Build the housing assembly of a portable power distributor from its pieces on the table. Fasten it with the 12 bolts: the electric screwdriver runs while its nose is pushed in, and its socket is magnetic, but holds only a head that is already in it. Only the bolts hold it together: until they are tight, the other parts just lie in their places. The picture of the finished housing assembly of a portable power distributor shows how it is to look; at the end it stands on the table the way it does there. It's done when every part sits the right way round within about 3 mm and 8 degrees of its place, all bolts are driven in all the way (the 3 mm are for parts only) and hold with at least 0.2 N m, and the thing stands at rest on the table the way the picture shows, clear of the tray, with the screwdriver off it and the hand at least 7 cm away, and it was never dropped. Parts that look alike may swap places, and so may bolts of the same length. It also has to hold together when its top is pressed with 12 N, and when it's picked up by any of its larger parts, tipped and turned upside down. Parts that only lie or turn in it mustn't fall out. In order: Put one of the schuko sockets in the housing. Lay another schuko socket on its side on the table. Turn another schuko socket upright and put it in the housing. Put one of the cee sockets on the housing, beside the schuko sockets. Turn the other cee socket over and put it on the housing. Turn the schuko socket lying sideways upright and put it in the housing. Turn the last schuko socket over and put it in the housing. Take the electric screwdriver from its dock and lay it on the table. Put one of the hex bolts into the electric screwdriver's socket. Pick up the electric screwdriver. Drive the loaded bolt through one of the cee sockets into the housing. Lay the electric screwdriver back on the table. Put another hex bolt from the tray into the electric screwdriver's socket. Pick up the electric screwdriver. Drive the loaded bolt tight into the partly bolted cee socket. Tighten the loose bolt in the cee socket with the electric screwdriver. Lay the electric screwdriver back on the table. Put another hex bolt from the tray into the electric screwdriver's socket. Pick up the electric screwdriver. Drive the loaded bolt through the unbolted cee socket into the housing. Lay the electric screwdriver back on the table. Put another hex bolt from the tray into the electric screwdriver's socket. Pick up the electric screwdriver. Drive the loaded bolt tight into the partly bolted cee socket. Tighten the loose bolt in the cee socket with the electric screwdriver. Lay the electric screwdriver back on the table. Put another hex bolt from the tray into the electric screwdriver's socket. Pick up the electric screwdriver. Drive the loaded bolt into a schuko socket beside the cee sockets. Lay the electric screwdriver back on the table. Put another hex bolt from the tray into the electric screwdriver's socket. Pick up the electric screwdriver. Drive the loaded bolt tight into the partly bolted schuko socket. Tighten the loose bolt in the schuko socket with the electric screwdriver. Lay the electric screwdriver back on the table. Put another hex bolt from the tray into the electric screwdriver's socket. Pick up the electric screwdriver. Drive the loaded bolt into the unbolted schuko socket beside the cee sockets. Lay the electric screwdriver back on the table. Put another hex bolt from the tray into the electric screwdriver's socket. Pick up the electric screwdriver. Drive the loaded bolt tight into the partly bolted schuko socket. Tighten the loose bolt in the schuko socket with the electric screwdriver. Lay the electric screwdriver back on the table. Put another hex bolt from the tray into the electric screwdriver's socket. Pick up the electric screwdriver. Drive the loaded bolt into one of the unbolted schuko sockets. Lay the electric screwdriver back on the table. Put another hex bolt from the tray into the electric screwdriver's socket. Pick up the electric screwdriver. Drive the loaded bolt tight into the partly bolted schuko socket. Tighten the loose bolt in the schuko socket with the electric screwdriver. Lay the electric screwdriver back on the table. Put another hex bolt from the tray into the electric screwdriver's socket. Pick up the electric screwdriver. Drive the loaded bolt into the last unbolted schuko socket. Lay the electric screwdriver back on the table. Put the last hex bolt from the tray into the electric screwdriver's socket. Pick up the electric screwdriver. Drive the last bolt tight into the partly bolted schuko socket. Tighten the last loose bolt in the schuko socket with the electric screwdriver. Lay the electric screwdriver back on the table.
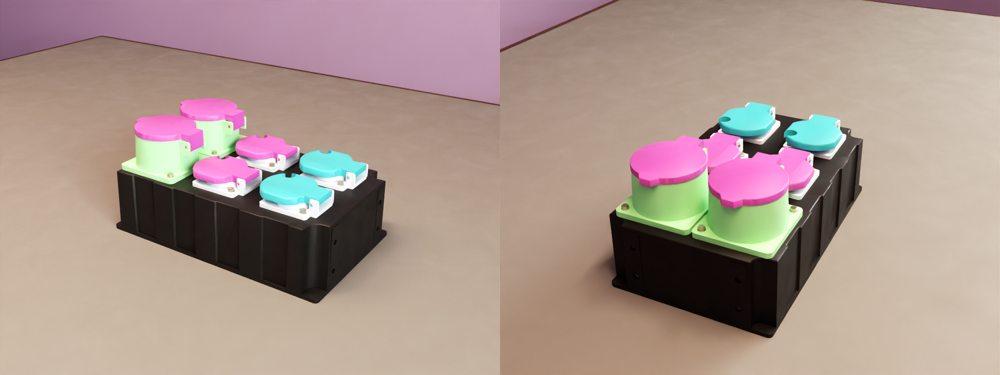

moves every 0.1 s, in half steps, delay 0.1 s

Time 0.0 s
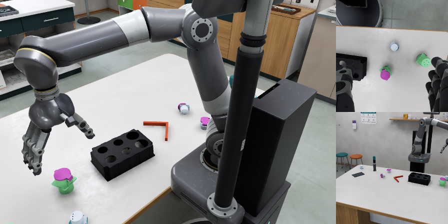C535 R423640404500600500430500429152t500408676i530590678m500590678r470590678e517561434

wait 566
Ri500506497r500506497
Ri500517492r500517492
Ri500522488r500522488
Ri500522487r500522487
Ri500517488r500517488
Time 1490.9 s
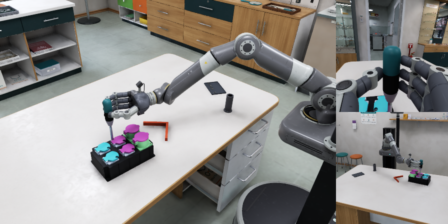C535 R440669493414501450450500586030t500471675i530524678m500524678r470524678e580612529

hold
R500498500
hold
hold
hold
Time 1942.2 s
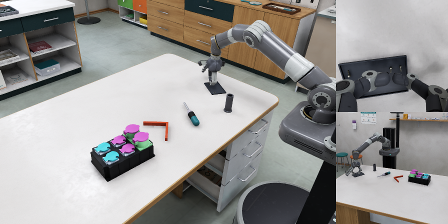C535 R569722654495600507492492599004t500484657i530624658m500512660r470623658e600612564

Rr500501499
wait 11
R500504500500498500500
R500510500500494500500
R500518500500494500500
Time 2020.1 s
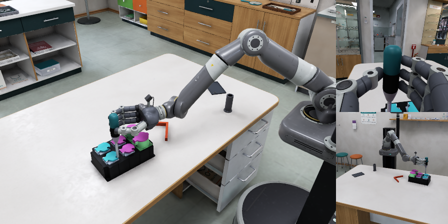C535 R450669467413499450450500587030t500472675i530525678m500524678r470524678e582604520

R501500496i500487496
R507500498
R505500504
R499500507
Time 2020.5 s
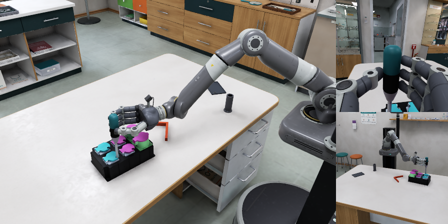C535 R451669466413499450450500587030t500472675i530525678m500524678r470524678e582604519

R496500505
R498502499
hold
hold
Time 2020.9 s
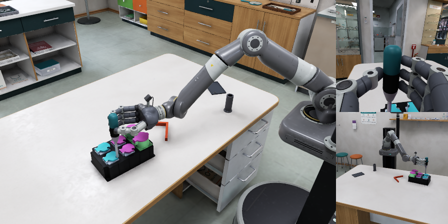C535 R450669467413499450450500587030t500472675i530525678m500524678r470524678e582604520

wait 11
R501498498
R501496498
R500492500
R500490500
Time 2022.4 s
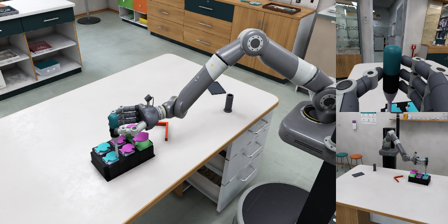C535 R451669466413500450450500587030t500472675i530525678m500524678r470524678e582604520

hold
R502492501
hold
hold
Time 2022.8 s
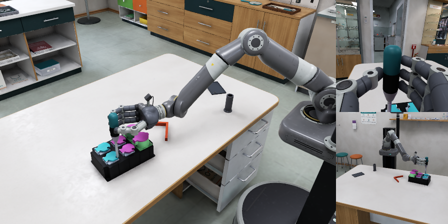C535 R451668466413500450450500587030t500472675i530525678m500524678r470524678e583603520

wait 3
Rt500524491
R500498500
Rr500486496
hold
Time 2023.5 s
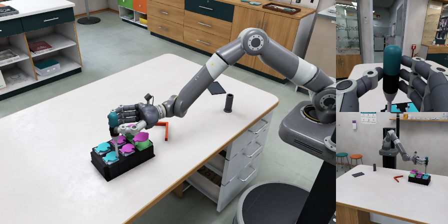C535 R450668467413500450450500587030t500472675i530525678m500524678r470524678e583603520

hold
hold
hold
hold
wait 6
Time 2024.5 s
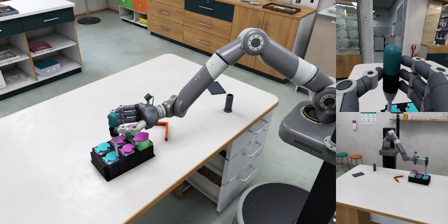C535 R450668467413500450450500587030t500472675i530525678m500524678r470524678e583603520

hold
hold
hold
hold
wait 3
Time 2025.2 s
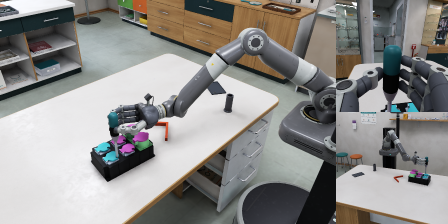C535 R450668467413500450450500587030t500472675i530525678m500524678r470524678e583603520

hold
hold
hold
hold
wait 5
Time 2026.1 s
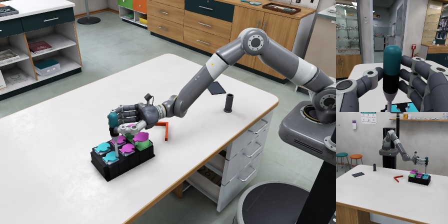C535 R450668467413500450450500587030t500472675i530525678m500524678r470524678e583603520

hold
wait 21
Ri500487495
hold
Rm500486496
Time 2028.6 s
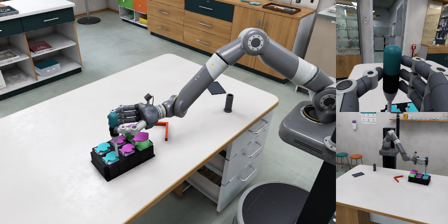C535 R450668467413500450450500587030t500472675i530524678m500524678r470524678e583603520

hold
hold
Rr500485495
hold
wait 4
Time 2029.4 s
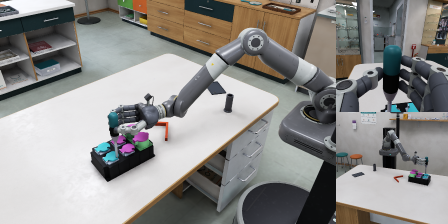C535 R450668467413500450450500587030t500472675i530525677m500524678r470524678e583603520

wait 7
Ri500487496
hold
hold
hold
hold
hold
Rm500486495
hold
hold
hold
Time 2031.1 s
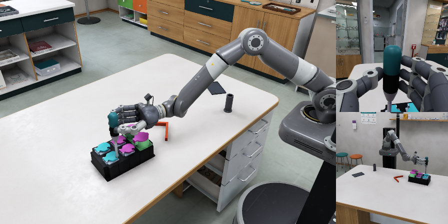C535 R450668467413500450450500587030t500472675i530525677m500524678r470524678e583603520

hold
hold
hold
hold
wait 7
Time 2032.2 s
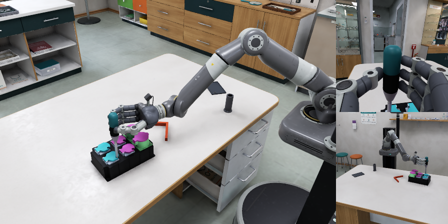C535 R450668467413500450450500587030t500472675i530525677m500524678r470524678e583603520

hold
hold
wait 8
R501500498
R500500500
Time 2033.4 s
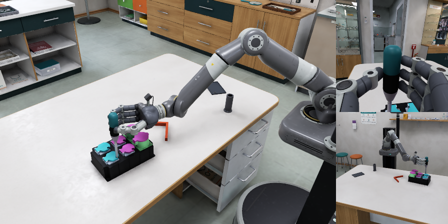C535 R450668467413500450450500587030t500472675i530525677m500524678r470524678e582603519

R500500500
R500500503
R503500503
R500500503
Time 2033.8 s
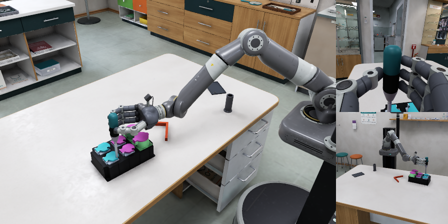C535 R450669467413500450450500587030t500472675i530525677m500524678r470524678e582604520

R496500499
R498500496
R504500495
R508500499
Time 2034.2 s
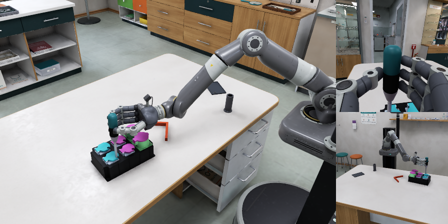C535 R450669467413499450450500587030t500472675i530525677m500524678r470524678e582604519

R506500505
R498500506
R492500504
R495498496
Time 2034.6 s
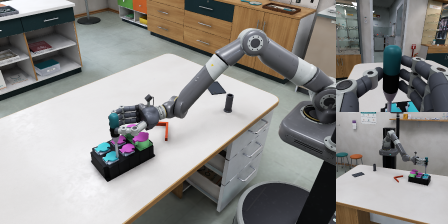C535 R451669467413499450450500587030t500472675i530525677m500524678r470524678e582604520

R504498493
R508498496
R506500502
R499498504
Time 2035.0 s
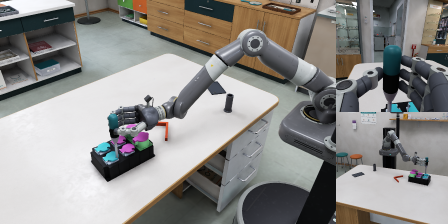C535 R451669466413500450450500587030t500472675i530524677m500524678r470524678e582604519

R495496503
R496498502
R503500500
hold
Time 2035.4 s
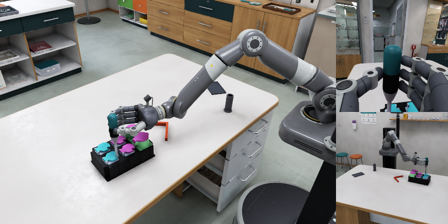C535 R450670467413500450450500587030t500472675i530525678m500524678r470524678e582604519

hold
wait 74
R502500501
hold
R502502501
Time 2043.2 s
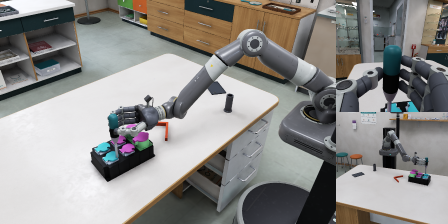C535 R450670467413500450450500587030t500472675i530525678m500524678r470524678e582604519

R502502504
R499500502
R497498497
R498498493
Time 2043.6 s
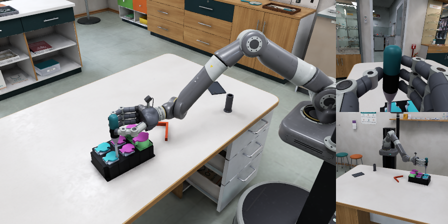C535 R450671467413499450450500587030t500472675i530525678m500524678r470524678e582605520

R504498495
R507498501
R502498507
R498498506
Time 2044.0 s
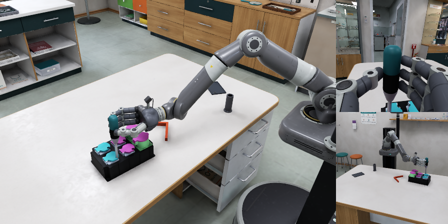C535 R451671466413500450450500587030t500472675i530525677m500524678r470524678e582605519

R494498500
R500498494
R507498495
R508500499
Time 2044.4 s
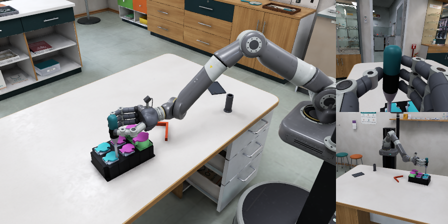C535 R450671466413500450450500587030t500472675i530525678m500524678r470524678e582605519

R503500505
R498500506
R494500500
R497500495
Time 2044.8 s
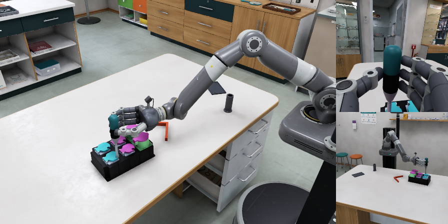C535 R450671467413499450450500587030t500472675i530525678m500524678r470524678e581605520

R505500494
hold
R502502501
R497502503
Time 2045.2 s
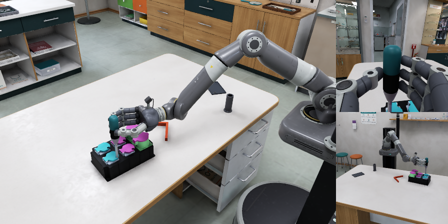C535 R451671466413500450450499587030t500472675i530524678m500524678r470524678e581605519

hold
hold
hold
hold
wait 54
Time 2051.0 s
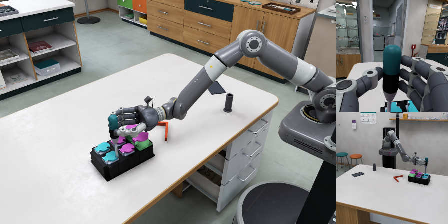C535 R450671467413499450450500587030t500472675i530525678m500524678r470524678e581605519

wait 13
R502506501
R503510503
R502510501
R500512500
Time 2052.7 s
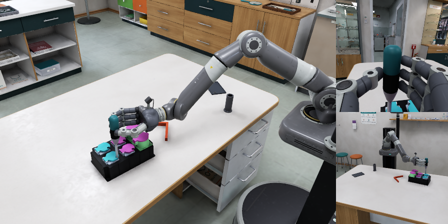C535 R451672467413499450450500587030t500472675i530524678m500524678r470524678e581606519

R500512500
R502512501
R500514500
R500514500
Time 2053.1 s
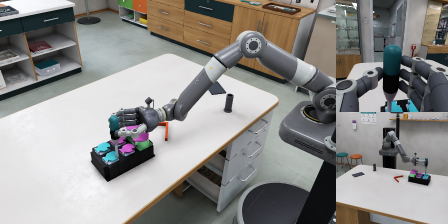C535 R451672467413499450450500587030t500472675i530525678m500524678r470524678e581606520

hold
R500516500
R500516500
hold
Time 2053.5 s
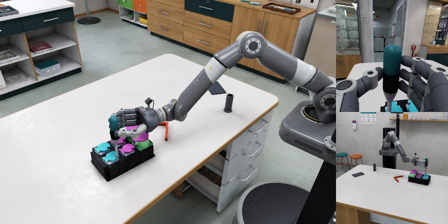C535 R451672467413498450450500587030t500472675i530525678m500524678r470524678e581607520

hold
R500516500
hold
hold
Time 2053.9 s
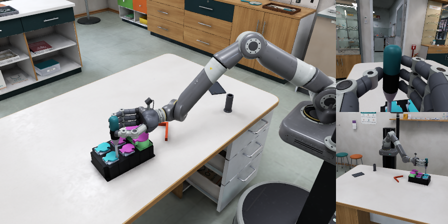C535 R451673467413498450450500587030t500472675i530525678m500524678r470524678e580607519

R502516501
hold
R500518500
hold
